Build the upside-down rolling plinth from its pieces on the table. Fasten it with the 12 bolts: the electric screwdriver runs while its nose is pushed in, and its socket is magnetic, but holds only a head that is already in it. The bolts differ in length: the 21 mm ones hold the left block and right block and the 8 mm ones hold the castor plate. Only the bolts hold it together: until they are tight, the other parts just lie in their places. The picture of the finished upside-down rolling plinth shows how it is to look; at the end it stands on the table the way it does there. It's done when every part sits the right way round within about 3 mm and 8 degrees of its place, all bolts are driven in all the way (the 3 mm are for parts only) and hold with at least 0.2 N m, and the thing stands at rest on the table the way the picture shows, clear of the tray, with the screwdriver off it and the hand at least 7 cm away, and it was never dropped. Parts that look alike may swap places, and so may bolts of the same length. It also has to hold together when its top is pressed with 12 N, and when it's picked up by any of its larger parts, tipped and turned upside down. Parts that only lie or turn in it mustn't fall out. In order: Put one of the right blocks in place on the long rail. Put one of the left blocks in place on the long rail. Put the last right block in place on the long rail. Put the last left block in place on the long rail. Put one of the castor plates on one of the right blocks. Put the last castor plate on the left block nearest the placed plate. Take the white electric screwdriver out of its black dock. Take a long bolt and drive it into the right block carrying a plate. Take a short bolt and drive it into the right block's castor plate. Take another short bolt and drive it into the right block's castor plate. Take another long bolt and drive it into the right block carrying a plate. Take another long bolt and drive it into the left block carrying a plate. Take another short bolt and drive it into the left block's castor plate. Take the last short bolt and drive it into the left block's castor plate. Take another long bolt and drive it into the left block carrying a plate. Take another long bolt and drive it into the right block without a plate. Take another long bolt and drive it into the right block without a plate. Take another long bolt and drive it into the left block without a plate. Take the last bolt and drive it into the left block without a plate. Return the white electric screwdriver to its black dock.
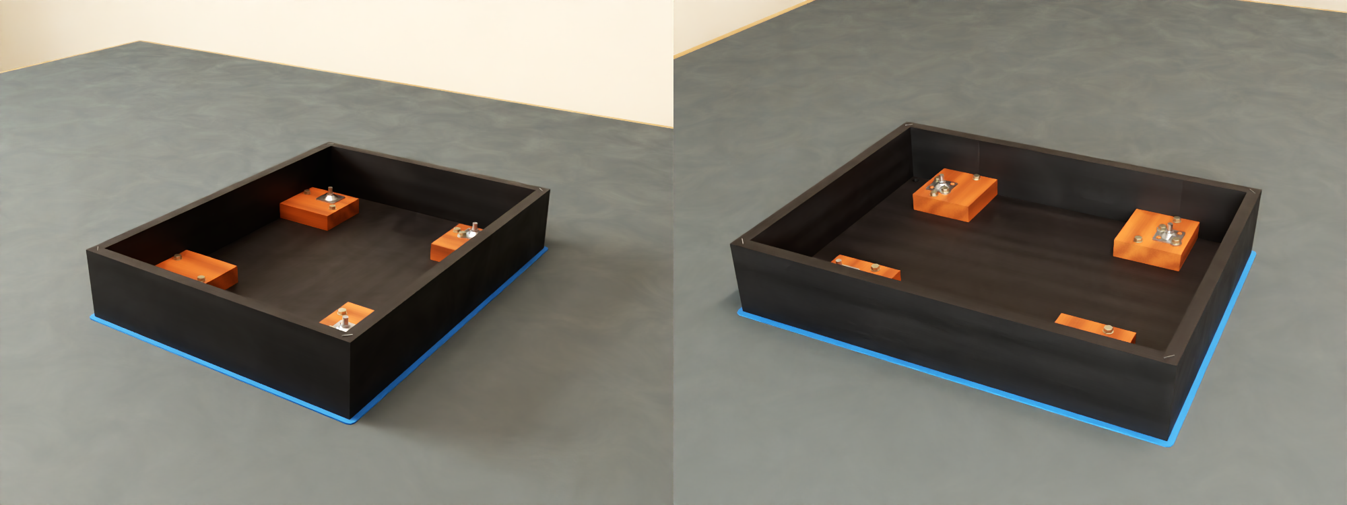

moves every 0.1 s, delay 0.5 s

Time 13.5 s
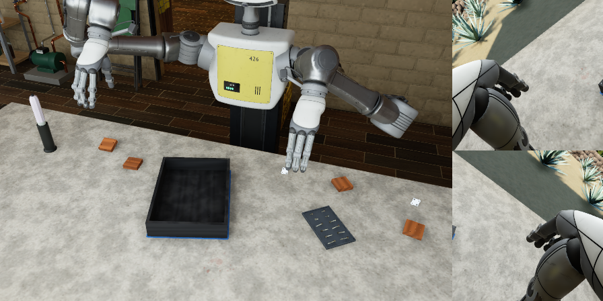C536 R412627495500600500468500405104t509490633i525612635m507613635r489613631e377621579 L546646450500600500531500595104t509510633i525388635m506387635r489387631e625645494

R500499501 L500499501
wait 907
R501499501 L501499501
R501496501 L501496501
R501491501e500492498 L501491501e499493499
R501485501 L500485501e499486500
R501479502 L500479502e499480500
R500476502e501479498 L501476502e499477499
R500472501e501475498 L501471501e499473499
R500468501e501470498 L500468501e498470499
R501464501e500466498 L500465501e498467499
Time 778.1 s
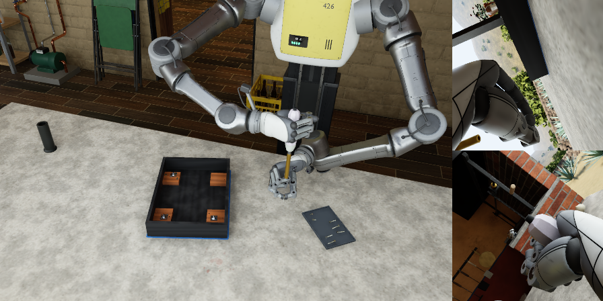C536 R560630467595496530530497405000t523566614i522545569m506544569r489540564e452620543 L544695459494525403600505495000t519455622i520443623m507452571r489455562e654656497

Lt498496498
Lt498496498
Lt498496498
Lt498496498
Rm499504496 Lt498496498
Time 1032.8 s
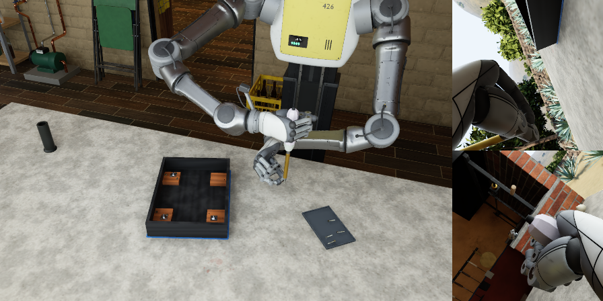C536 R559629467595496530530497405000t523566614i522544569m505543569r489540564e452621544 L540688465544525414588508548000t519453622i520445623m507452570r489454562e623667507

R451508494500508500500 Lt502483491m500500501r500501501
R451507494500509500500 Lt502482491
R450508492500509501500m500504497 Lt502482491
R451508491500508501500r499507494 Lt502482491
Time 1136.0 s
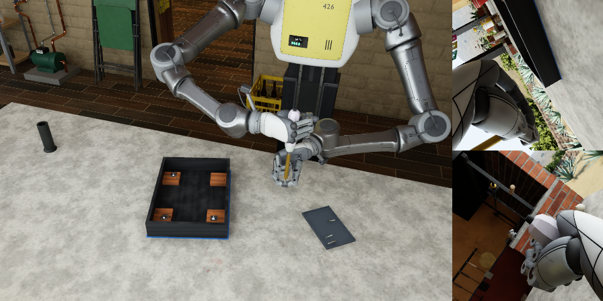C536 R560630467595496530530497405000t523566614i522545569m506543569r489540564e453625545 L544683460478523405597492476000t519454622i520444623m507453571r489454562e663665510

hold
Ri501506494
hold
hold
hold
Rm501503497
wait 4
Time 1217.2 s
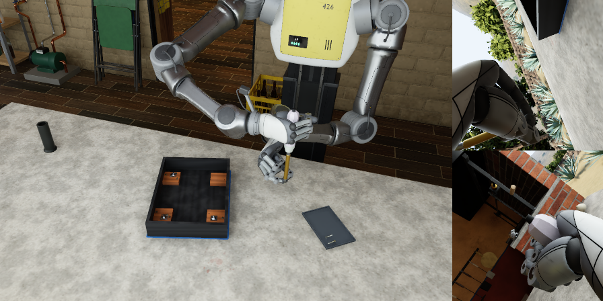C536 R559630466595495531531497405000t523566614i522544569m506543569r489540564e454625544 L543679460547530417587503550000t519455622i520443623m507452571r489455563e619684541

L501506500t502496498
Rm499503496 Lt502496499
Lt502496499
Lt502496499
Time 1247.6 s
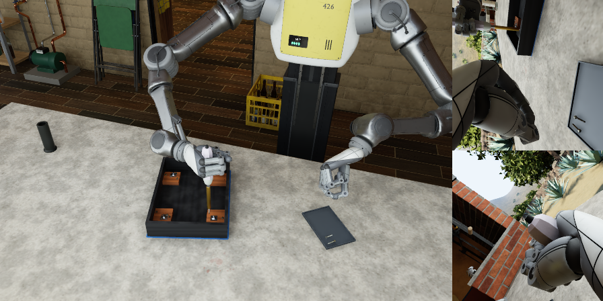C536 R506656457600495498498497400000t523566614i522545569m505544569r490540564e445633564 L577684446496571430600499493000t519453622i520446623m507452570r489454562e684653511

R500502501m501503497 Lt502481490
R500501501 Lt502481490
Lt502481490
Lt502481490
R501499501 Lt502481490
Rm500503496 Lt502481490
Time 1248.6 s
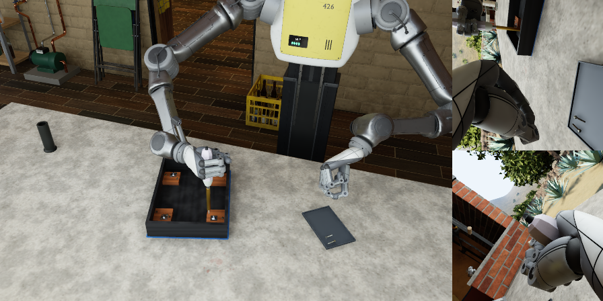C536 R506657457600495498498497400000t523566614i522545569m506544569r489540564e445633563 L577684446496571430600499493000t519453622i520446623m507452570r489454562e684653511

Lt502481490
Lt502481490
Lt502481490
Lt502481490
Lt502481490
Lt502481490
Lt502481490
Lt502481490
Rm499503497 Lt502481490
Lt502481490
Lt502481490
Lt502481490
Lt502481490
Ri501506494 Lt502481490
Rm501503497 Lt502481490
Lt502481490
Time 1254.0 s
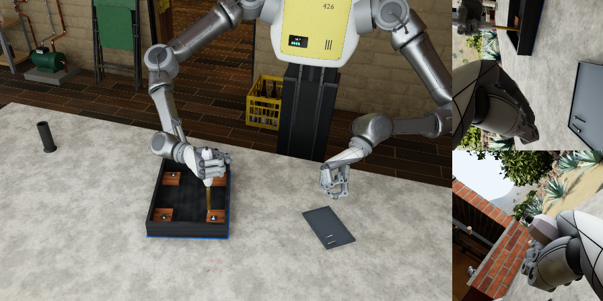C536 R506657457600495498498497400000t523566614i522545569m506544569r489540564e445633563 L577684446496571430600499493000t519453622i520446623m507452570r489454562e684653511

L499504494509511499500t502483492r500499499
L499505492513514498500t502483491r500499500
L499506491516516497500t502483491m500500501
R500498501m501503496 L499506491517516496500t501489494i502510494m500500502r500501503
L500506490516516495500t500497498i500502499m500501504r500503507e481450462
L499506490516516494500t499506500i499494501m500501509r500503507
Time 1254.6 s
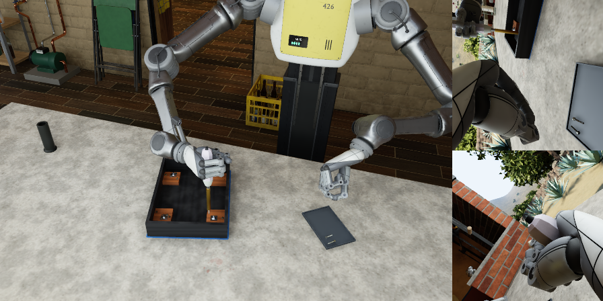C536 R506657457600495498498497400000t523566614i522545569m505544569r489540564e445633563 L577685445491576435599499485000t519453622i520446623m507452569r489454562e685646505

Rm500503497 L497506491516517493500t500503500i499497501m500501508r500501507
L495507491516518491500t499505500i499495501r500500504
L494508490517519490500t500502500m499500502
L492509490517520488500t499503500i499497500m499499502
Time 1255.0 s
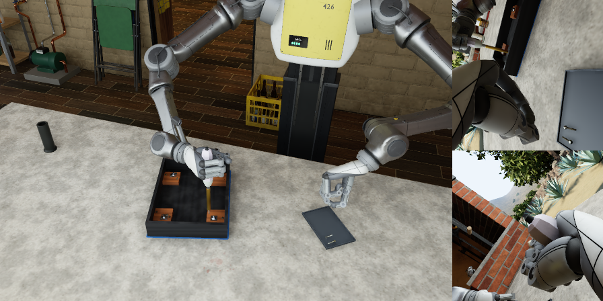C536 R506657457600495498498497400000t523566614i522545569m506543569r489540564e445633563 L576690441484589456593498463000t519453622i521446623m507452571r489455565e682625490

L492511490515520487500
Ri500507494 L493518492512518488500
L494523494509514490500t500501500i500499500
L497523499505508493500
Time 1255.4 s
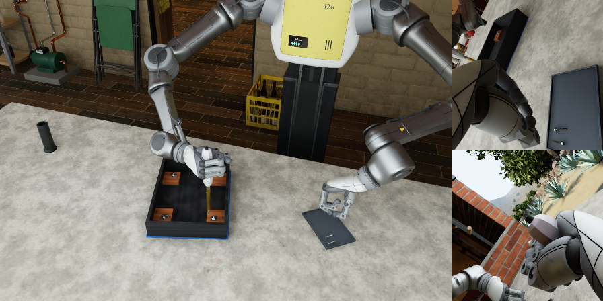C536 R506657457600495498498497400000t523566614i522545569m506544569r489540564e445633563 L574694437487597482580499440000t518459622i519440624m507454579r489456571e666619479

L500518502
L502510502
hold
hold
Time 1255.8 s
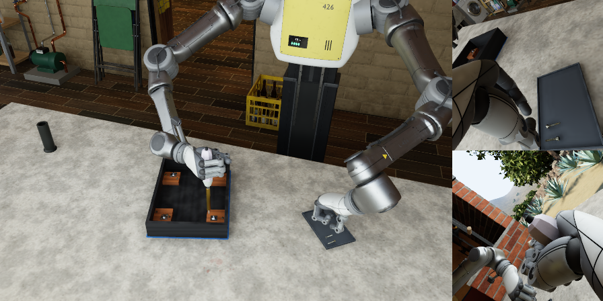C536 R505657457600495498498497400000t523566614i522545569m506544569r489540564e445633563 L572702434500600502562501422000t518460622i519438624m506453580r489456572e636622475

hold
Ri501506493 L501499502
hold
hold
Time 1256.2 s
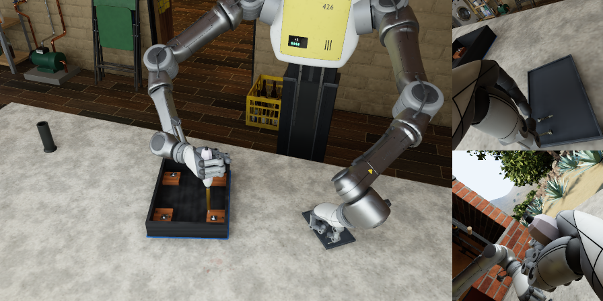C536 R505657457600495498498497400000t523566614i522545569m506544569r489540564e445633564 L572708434503600503560501420000t518461622i519438624m506453580r489456572e629625476

hold
hold
hold
hold
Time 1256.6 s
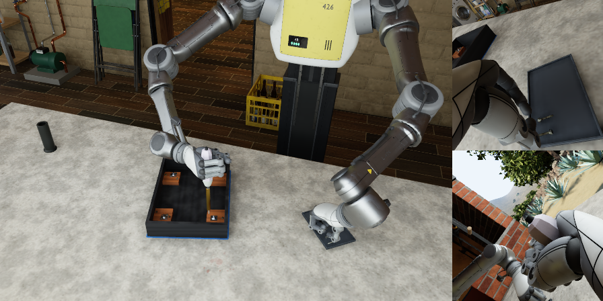C536 R505657457600495498498497400000t523566614i522545569m506544569r489540564e445633563 L572708434504600503560500420000t518461622i519438624m506453580r489456572e629625476

Rr500507492
Rm499503497
hold
Rr499507493
hold
Rm500503497
hold
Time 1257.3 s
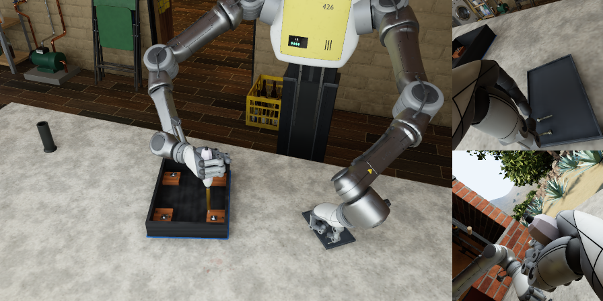C536 R505657457600495498498497400000t523566614i522545569m506544569r490540564e445633563 L572708434504600503560500420000t518461622i519438624m506453580r489456572e629625476

hold
Rm501503497
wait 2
Ri501506494
hold
Rr499507494
R501500501
R501503501
R501504501
R501502501
R501501501
R501502501
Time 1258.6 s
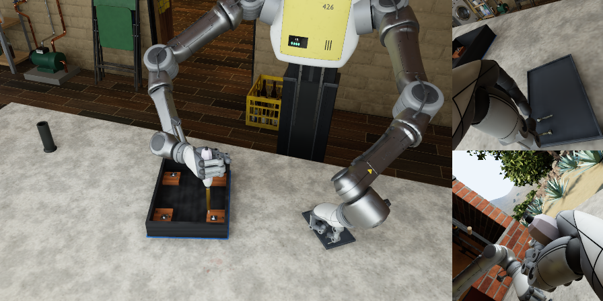C536 R505657457600495498498497400000t523566614i522544569m506544569r489540564e445633563 L572708434504600503560500420000t518461622i519438624m506453580r489456572e629625476

R501502501m499503497
R502501501r500507493
R503501501
R503502501
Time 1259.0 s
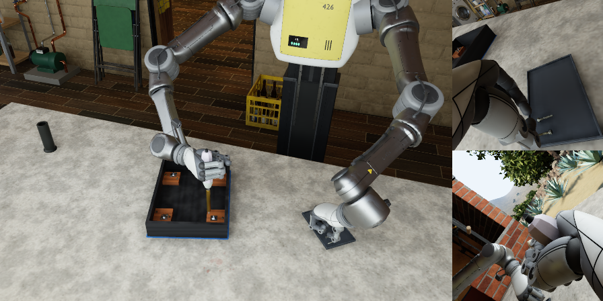C536 R505659457600495498498497400000t523566614i522545569m506544569r489540564e446634563 L572708434504600503560500420000t518461622i519438624m506453580r489456572e629625476

R502502501
hold
R501501501m500503497
hold
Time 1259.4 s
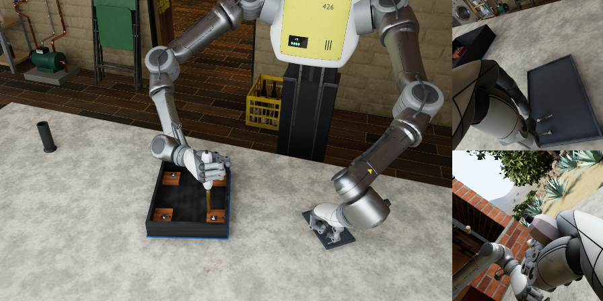C536 R506660457600495498498497400000t523566614i522545569m505544569r489540564e446635563 L572708434504600503560500420000t518461622i519438624m506453580r489456572e629625476

hold
R501502501
L504502504
R501503501m501503497 L509506507
L510510508
R501503501i501507494 L506511505
L502508503
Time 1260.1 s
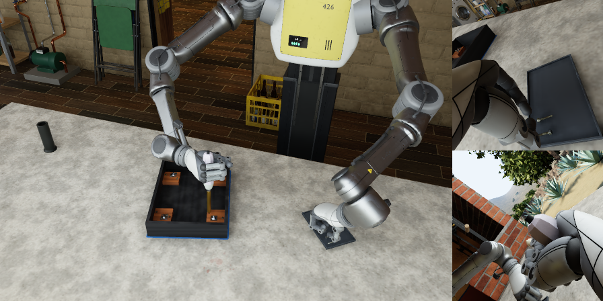C536 R506661457600496498498497400000t523566614i522545569m506544569r490540564e446635563 L572708434504600503560500420000t518461622i519438624m506453580r489456572e629625476

Rr499507494
R500503502 L501499501
R500503502i500506494m499503496
hold
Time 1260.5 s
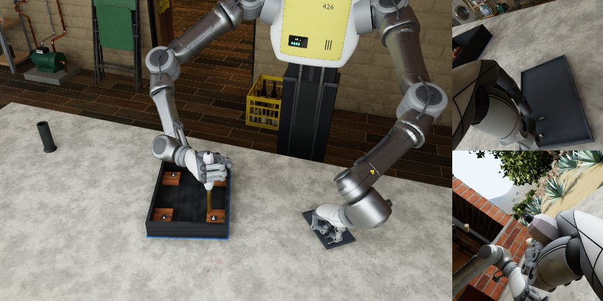C536 R507661457600496498498497400000t523566614i522545569m506544569r490540564e446635563 L575711436504600503560500420000t518461622i519438624m506453580r489456572e632627477

R500503501
Rr499507493 L501500501
R500503501 L500501501
L500502501
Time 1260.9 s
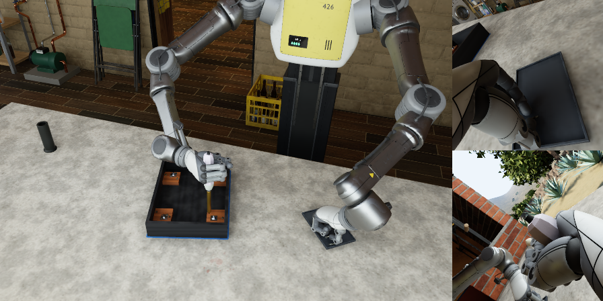C536 R506661457600497498498496400000t523566614i523545569m506544569r490540564e446635563 L575713436504600503560500420000t518461622i519438624m506453580r489456572e632628477

R500504501 L500502501t500499500i500501500
L501502501t500497499i500502499m500500499r500500499
Lt500495498i500505498m500500496r500500497
Lt500495498
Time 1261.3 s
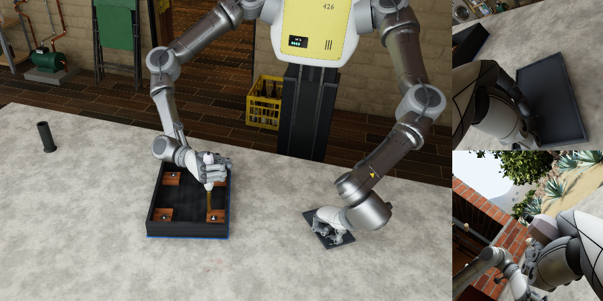C536 R506662457600497498498496400000t523566614i522545569m506544569r489540564e446635563 L575713436504600503560500420000t518461622i519438624m506453580r489456572e632628477

Lt500496499m500500497r500500497
R500503501 L500501502t500498500i500501500m500500497r500500497
Lt500499500m500500497r500500497
R500503501 L501502502m500500497r500500497
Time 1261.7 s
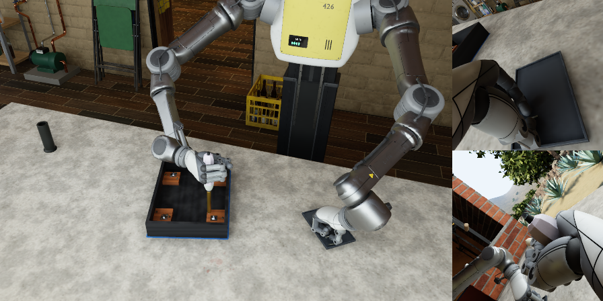C536 R506662457600497498498496400000t523566614i522545569m506544569r489540564e447635562 L575713436504600503560500420000t518459622i519440622m506453580r489456571e631628477

R500504501i501506493 Lm500500497r500499497
Lm500500497
Rm500504497 Lt500498500r500499498
Lt500498500r500499499
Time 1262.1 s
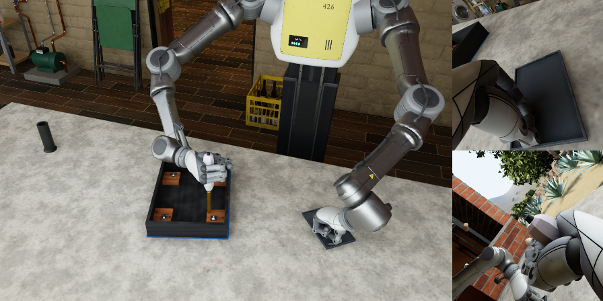C536 R506662457600497498498497400000t523566614i522545569m506544569r489540564e447635562 L575713436504600503560500420000t519456621i520443621m507452575r489456567e631628477

R500504501 Lt500498500
Lt500498500
Rr499506492
hold
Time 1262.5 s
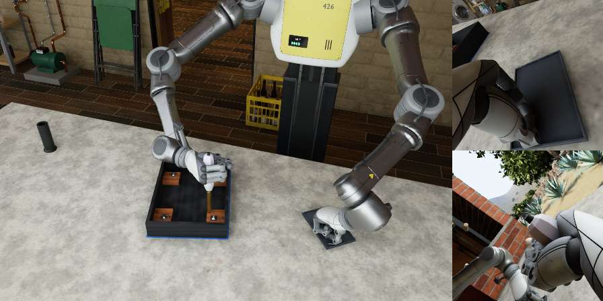C536 R507662457600497498498496400000t523566614i522545569m506543569r489540564e447636562 L575714436504600503560500420000t519456621i520443621m507452571r489455564e631628477

hold
Ri500506494 Le491533516
Rr499507493 L500500501
Rm500503496 L502495502i500502500
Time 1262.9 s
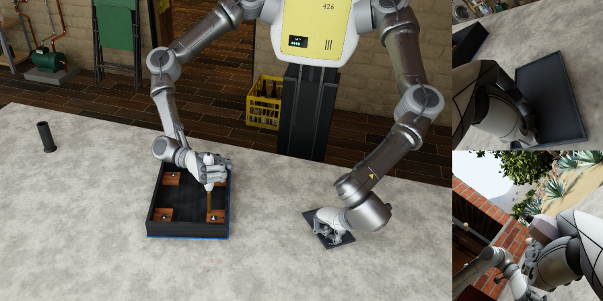C536 R507662457600497498498496400000t523566614i522545569m506544569r489540564e447636562 L575713436504600503560500420000t519456621i520443621m507452571r489455563e631628477

L501487502500499499500t500499500
L501482501t500498500
L501484501500500500500
L500491501t500497499i500502499
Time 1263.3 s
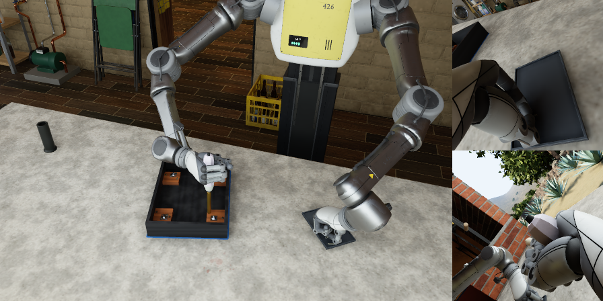C536 R507662457600497498498496400000t523566614i522545569m506544569r489540564e447636562 L574713436503600503560501420000t519456621i520443622m507453571r489455563e630636481

Lt500497499i500503499
L500499501t500497499
R500504501r499507494 Lt500497499
Lt500497499
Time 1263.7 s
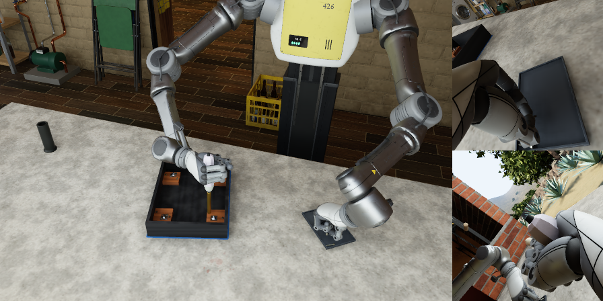C536 R507662457600497498498496400000t523566614i522545569m506543569r489540564e447636562 L575708436504600503561500421000t519456622i520443622m507453571r489455563e634635480

hold
hold
hold
Rm500504497
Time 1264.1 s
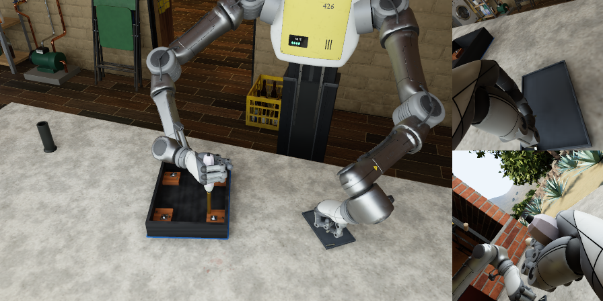C536 R507662457600497498498496400000t523566614i522545569m506543569r489540564e447636562 L575707436504600503560500420000t519456622i520443623m507453571r489455563e634635480

hold
hold
hold
R500503501m500503497
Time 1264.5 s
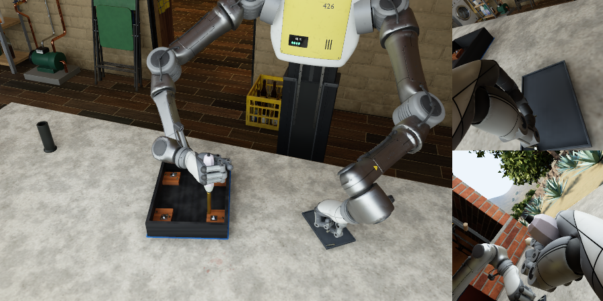C536 R507663457600497498498496400000t523566614i522545569m506543569r489540564e447636562 L575707436504600503561500420000t519455622i520443623m507453571r489455563e634635480

hold
hold
R500503501
Rr500507493
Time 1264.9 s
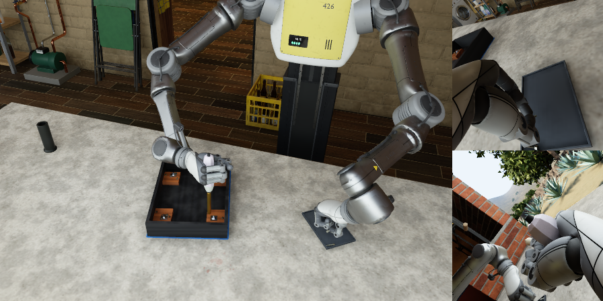C536 R507663457600497498498497400000t523566614i522545569m506544569r489540564e447636562 L575707436504600503560500420000t519455622i520443623m507453571r489455563e634635480

hold
R500504501i501507494m500504497
Rr499507494
hold
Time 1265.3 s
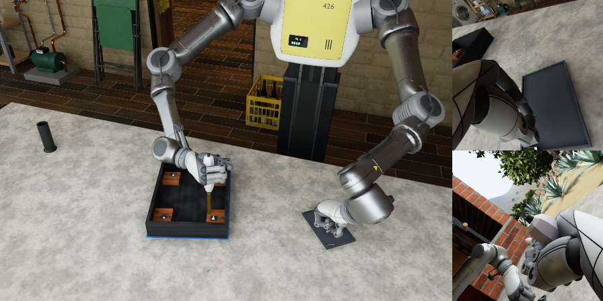C536 R507663457600497498498497400000t523566614i522545569m506544569r489540564e447636562 L575707436504600503560500420000t519455622i520443623m507453571r489455563e634635480

hold
hold
hold
hold
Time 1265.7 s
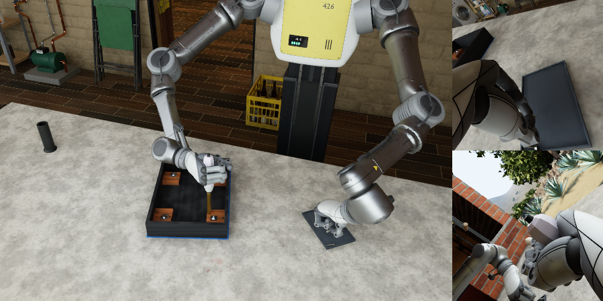C536 R507663457600497499498496400000t523566614i522545569m506543569r490540564e447636562 L575707436504600503560500420000t519455622i520443623m507453571r489455563e634635480

hold
hold
Lt500497499
Lt500497499
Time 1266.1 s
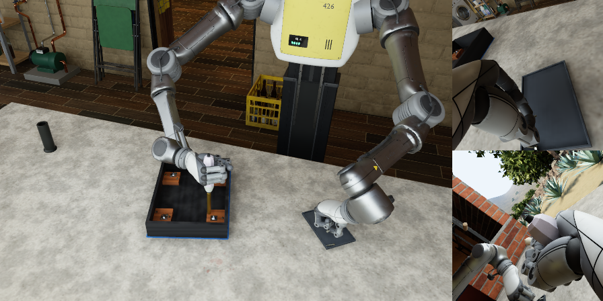C536 R507663457600497498498497400000t523566614i522545569m506543569r489540564e447636562 L575707436504600503560500420000t519455622i520443623m507453571r489455563e634635480

hold
Li501504499
hold
Lt500496498
Lt500496498
Rr499507493 Lt500496498
Rm499504496 Lt500496498
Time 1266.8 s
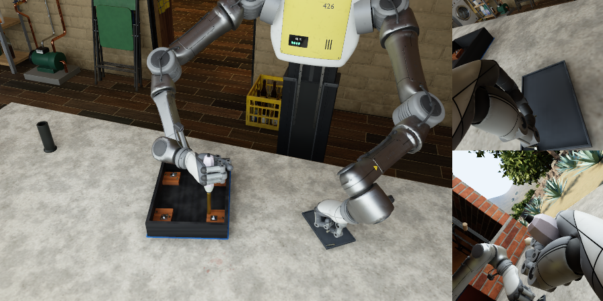C536 R507663457600497498498497400000t523566614i522545569m506543569r489540564e447636562 L575707436504600503560500420000t519455622i520443623m507453571r489455563e634635480

Lt500496498
Lt500496498
Lt500496498
Lt500496498
Lt500496498
Rm500504496 Lt500496498
hold
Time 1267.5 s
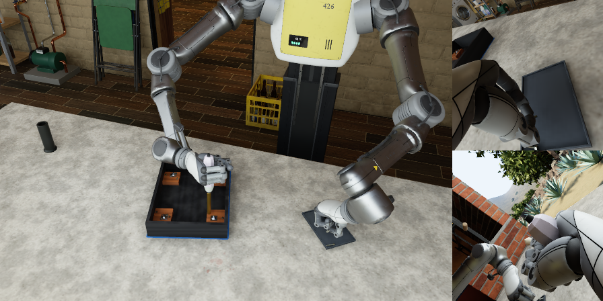C536 R507663457600497498498497400000t523566614i522545569m505544569r489540564e447636562 L575707436504600503560500420000t519456622i520444623m507453571r489455563e634635480

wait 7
Rm501504496
hold
hold
hold
hold
hold
Rm499504496
R500504502
hold
hold
L500498501
L500491501
R499503501 L498484503500498500500
R498498501 L491481510500489500500
R497490501 L484482517500479500500
R498477501 L480484521500474501500e532510508
R499463500 L480485522499473501500
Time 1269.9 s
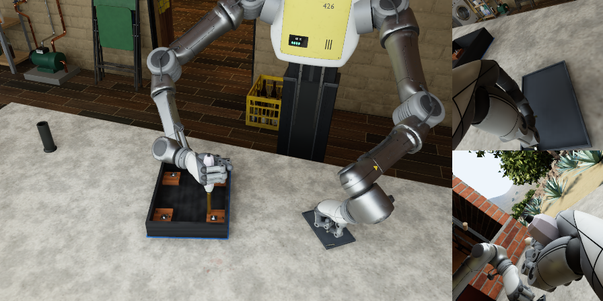C536 R507663457600497498498496400000t523566614i522545569m506544569r489540564e447636562 L575706436504600503560500420000t519456622i520444623m507453571r489455563e635635480

R502453501 L480486523496473503500
R505449502499499500500 L480488522493475504500
R507446502 L481492521489478506500
R508445502500498501500 L482495520485482507500
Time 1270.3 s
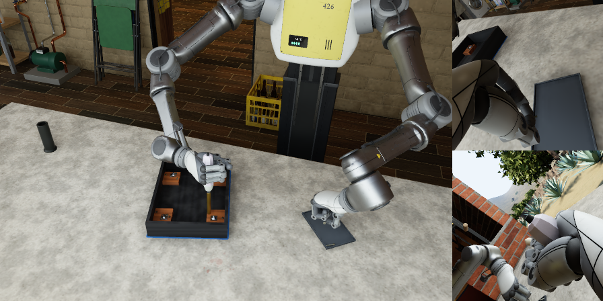C536 R506662457600496498498497400000t523566614i522545569m506544569r489540564e446635563 L571700440504600503572499431000t519456622i520444623m507453571r489455563e643636481

R516448504500497501500 L486497518481487507500
R527453505500495501500 L488498517479491507500
R540466507500493500500 L490501515477494507500
R549481508499492500500m501503496 L492503513476496506500
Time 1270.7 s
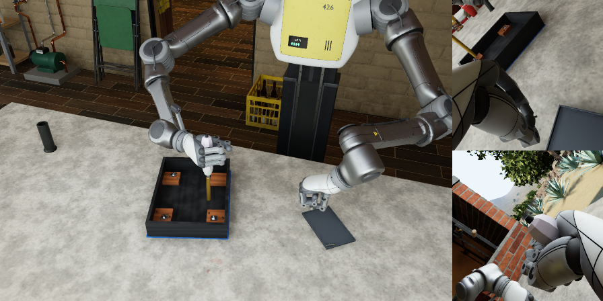C536 R506644457600495499499497400000t523566614i522545569m506544569r489540564e441627565 L562694448501600499593498463000t519456622i520444623m507453571r489455563e656641486

R554492508499491501500r500507493 L493504512476497504500
R555497508500491501500 L493504512475497504500
R554499509500491501500e519508474 L492505512475497504500
R552503509500491501500 L491505513475497503500
